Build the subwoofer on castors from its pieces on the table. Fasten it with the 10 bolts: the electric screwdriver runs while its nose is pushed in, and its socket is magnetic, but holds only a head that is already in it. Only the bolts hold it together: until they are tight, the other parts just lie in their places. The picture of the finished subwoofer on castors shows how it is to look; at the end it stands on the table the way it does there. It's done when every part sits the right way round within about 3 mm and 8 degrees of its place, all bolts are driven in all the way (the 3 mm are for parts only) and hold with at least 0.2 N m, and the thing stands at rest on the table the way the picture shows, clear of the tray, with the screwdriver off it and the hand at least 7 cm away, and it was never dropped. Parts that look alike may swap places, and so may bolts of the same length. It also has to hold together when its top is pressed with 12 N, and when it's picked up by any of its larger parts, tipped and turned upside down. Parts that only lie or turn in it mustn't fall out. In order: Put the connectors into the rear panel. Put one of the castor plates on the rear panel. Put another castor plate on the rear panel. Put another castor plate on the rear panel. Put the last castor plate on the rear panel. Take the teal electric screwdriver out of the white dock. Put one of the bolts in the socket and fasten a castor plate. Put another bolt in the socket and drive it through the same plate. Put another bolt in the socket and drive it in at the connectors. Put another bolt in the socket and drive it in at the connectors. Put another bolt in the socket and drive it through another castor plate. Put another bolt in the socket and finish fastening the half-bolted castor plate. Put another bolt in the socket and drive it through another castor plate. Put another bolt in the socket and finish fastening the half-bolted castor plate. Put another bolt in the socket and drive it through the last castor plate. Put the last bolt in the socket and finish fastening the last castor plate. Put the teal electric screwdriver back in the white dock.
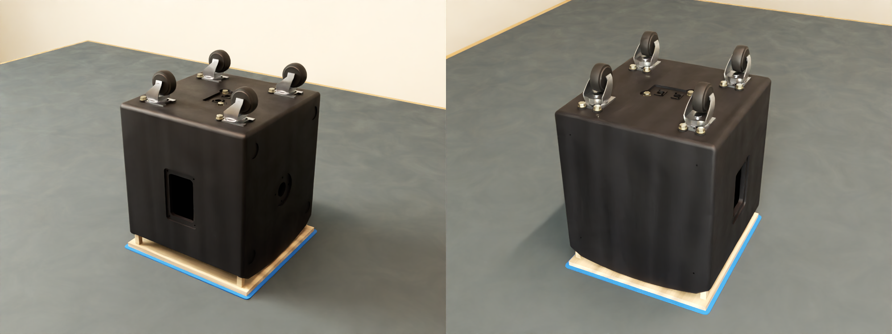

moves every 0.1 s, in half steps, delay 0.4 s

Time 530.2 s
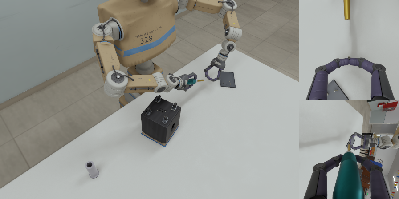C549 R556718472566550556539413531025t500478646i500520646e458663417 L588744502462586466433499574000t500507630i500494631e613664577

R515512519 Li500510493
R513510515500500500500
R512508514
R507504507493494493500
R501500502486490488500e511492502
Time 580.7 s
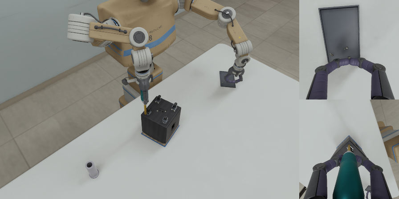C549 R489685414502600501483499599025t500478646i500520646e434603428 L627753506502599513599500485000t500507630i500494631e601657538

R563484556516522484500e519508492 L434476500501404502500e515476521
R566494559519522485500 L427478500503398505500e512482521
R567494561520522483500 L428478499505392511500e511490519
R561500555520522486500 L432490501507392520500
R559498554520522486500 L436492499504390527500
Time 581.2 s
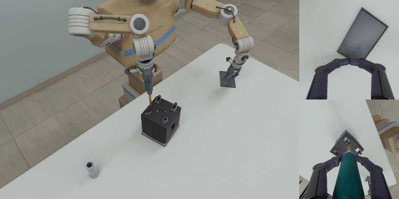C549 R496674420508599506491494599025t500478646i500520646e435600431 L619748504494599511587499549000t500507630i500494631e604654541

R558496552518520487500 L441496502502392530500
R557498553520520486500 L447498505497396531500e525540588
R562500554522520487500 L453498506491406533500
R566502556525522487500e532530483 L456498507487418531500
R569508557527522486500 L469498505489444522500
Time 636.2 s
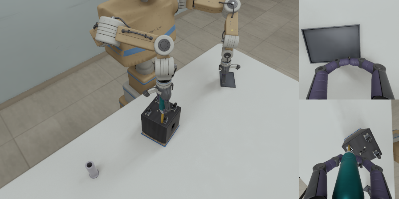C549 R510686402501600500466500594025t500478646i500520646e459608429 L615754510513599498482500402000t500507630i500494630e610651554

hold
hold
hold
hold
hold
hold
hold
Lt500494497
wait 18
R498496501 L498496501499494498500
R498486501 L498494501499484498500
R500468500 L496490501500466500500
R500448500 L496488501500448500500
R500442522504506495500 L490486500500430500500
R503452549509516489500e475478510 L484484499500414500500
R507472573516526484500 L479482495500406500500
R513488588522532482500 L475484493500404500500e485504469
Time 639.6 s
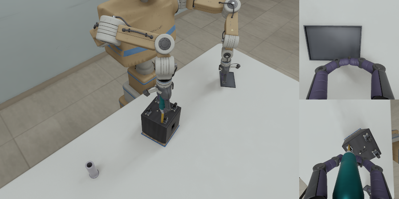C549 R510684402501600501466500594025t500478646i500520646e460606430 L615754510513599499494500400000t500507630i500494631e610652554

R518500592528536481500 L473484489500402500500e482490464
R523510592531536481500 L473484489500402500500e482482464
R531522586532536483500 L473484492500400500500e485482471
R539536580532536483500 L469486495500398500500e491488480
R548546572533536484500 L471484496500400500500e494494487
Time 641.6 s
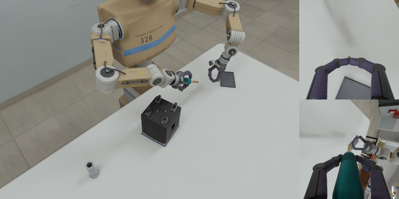C549 R547710464562559552536420547025t500478646i500520646e451655415 L590744502465593487465500594000t500507630i500494631e612659563

hold
hold
hold
hold
hold
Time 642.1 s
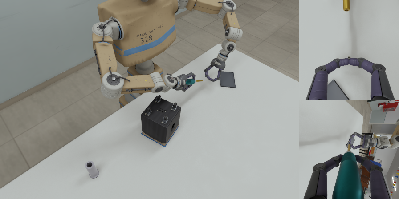C549 R553716470566550556538413532025t500478646i500520646e454665417 L588744502462586467433499574000t500507630i500494631e613665577

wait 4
R501498504
R509506513
R523516523497498500500
R537526535e551516518
R542528539496500498500
R537524535
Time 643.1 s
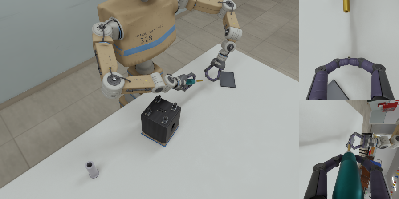C549 R553716470566550556538413532025t500478646i500520646e454665417 L588744502462586466433500574000t500507630i500494631e612665577

R529518531499500498500
R520514522
R516510516
R512508514
R510506510495498496500
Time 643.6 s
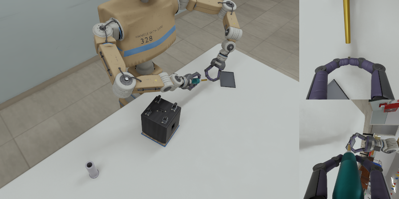C549 R563724479566550556537414534025t500478646i500520646e465670422 L588744502462586466433500575000t500507630i500494631e613666578

R505502504488490489500
R500498500488490489500
R495496503501502502500
R493496505515512514500
R493500500521516520500e501504504
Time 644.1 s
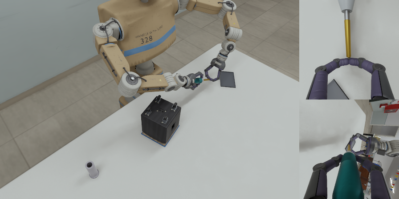C549 R568727483566550556534413537025t500478646i500520646e471673426 L588744502462586466433500574000t500507630i500494631e613665578

R498500497516512513500
R500494500499500498500
R500492503484488487500
R497496502477484482500
R496498501485488486500
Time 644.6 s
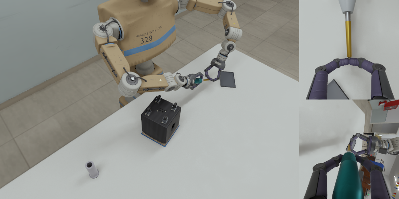C549 R567728483566550556541414529025t500478646i500520646e471673426 L588744502462586466433500574000t500507630i500494631e613665578

R499498498502500499500 L496496501
R500494497516512513500
R498492501521518520500 Li500510493
R495494503514512512500
R494498499499500498500
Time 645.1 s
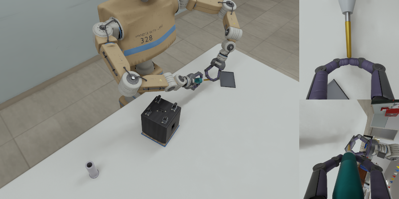C549 R568727483566550556530414541025t500478646i500520646e471672426 L588744502462586466433500574000t500507630i500494631e613665577

R498498497485488486500e506490498 Lt500495497
R499494498479484480500
R500490500484488487500
R498492501500502500500
R496496501515512511500
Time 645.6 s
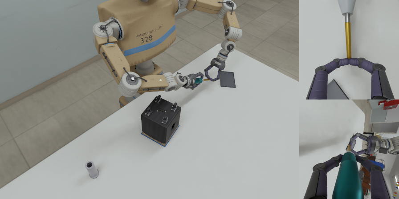C549 R568728483566550556539413532025t500478646i500520646e471674427 L588744502462586466433500575000t500507630i500494631e613665577

R496498501520516515500
R497498500518514515500
R498496501
hold
hold
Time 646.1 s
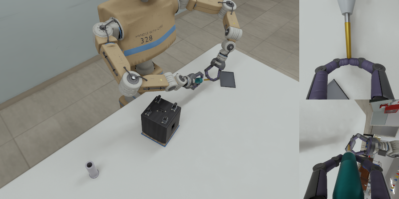C549 R568727484566550556537413534025t500478646i500520646e472672427 L588744502462586466433500574000t500507630i500494631e613665578

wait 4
Lt500496498i500508495
Lt500499499i500503498
Lt500501500i500499500
Lt500503500i500497500
Lt500505500i500495500
Lt500508500i500490500
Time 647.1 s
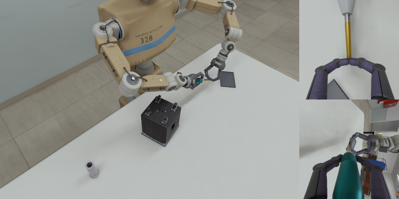C549 R568727484566550556543414527025t500478646i500520646e471673427 L588744502462586466433500574000t500507630i500494631e613665578

Lt500506500i500493500
hold
Li500499500
hold
hold
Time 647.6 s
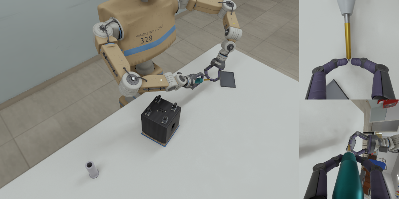C549 R568727484566550556543414527025t500478646i500520646e471674427 L588744502462586466433500575010t500514630i500487630e613665578

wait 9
R494494499
R486488490
R477480482
R473472475498500501500
R472464473494498502500 L498496501500502500500
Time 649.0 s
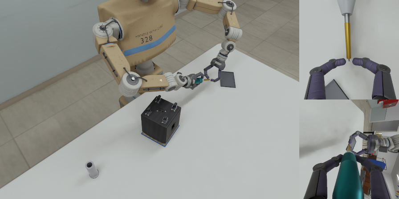C549 R568727484566550556543414527025t500478646i500520646e471674427 L588744502462586466433500574014t500516630i500485631e613665578

R466446462483492504500 L502498506497512492500
R460428450475488506500e482410471 L508498514492526486500
R458418444470486506500 L513498522487546478500
R460418443469484507500 L518500529484562470500
R460418443468484510500 L520502535483570468500
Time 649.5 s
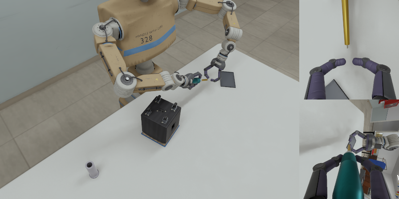C549 R562722478565553555543415530025t500478646i500520646e466670423 L588744502462586467434500575014t500516630i500485631e613665577

R458412439468482510500 L521502537483574465500
R456412440468482510500 L521502537484576467500
R457414442469480512500e490402517 L521500534485576469500e504478502
R458412439469480512500 L522502536487576470500
R458414437470480513500 L522502536489578471500
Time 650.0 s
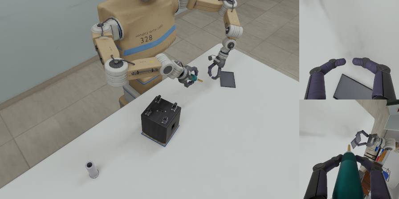C549 R552701462555570546542430558025t500478646i500520646e461646417 L593745509467591473481522596014t500516630i500485631e613662579

R458426437473478514500 L522500536491578472500
R455438436473478514500 L522500536492578474500
R453452433474478516500 L522500536494578475500
R448462429474476516500 L521500537496580476500
R445474421474476516500e513448540 L521502537497582478500e502484499
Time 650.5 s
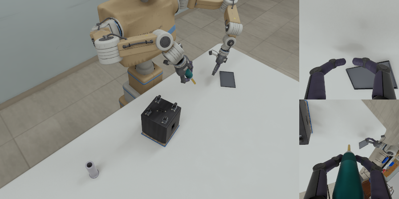C549 R541680446540585533535452581025t500478646i500520646e457621421 L599746519477595481554529579014t500516630i500485631e614657582

R443482418474478516500 L520502535498580480500
R442488416474476516500 L520502535499582481500
R443494415475476517500 L521502537502582482500
R444496417477476519500 L521502537503580483500
R444496420479478519500 L522504538504580485500
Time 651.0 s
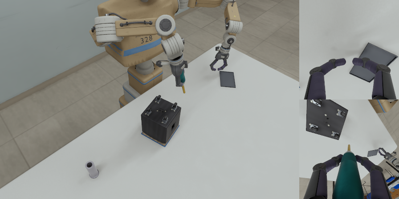C549 R530671429525594521522473594025t500478646i500520646e457606430 L606747528486598488594517528014t500516630i500485631e614654585

R455504436483482514500 L518504533505574487500
R470516457488488511500 L514500527505562489500e500490497
R479532473 L509498520504548492500
R490542490497498502500 L505498511504530495500
R493542497 L502498506502516496500
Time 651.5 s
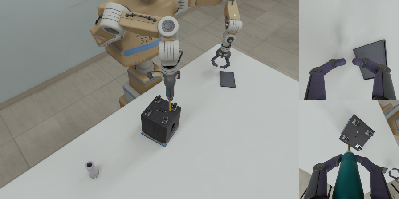C549 R515670405506600505502495600025t500478646i500520646e463600437 L613749539496600497587502450014t500516630i500485631e614652587

R494532499
R496516501
hold
hold
hold
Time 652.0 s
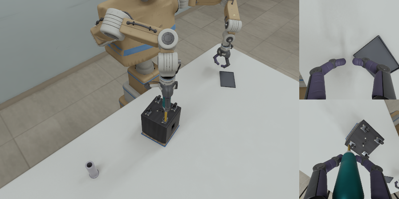C549 R512680399502600501498499600025t500478646i500520646e464604434 L615750543501600501567500425014t500516630i500485631e614650588

hold
hold
hold
hold
hold
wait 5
